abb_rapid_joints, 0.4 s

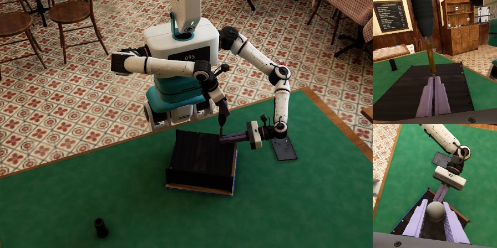R joints 126 19 -108 87 -43 68 148, 453 35 1108, 0 41 -91, 100 1 0, 33. L joints 63 37 -80 68 -27 76 -101, 456 35 925, -33 -92 -20, -94 33 0, 2. Torso joints 345. Base. Camera 1446 -502 2160, -66 24 -71, 36 93 -2
T_ROB_R: MoveAbsJ [126.2,19.4,-107.8,86.6,-43.3,67.5,148.1], vmax, fine, tool0;
T_ROB_R: g_MoveTo 33.4;
T_ROB_L: MoveAbsJ [63.1,36.5,-79.7,68.2,-26.6,75.6,-101.1], vmax, fine, tool0;
T_ROB_L: g_MoveTo 1.6;
Set_torso [345.0];
Set_base [0.0,0.0,0.0];

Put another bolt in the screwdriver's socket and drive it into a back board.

T_ROB_R: MoveAbsJ [125.7,19.6,-108.1,87.3,-43.8,66.7,148.1], vmax, fine, tool0;
T_ROB_R: g_MoveTo 0.8;
T_ROB_L: MoveAbsJ [63.1,36.6,-79.7,68.2,-26.6,75.5,-101.1], vmax, fine, tool0;
T_ROB_L: g_MoveTo 0.0;
Set_base [-0.1,0.0,0.0];
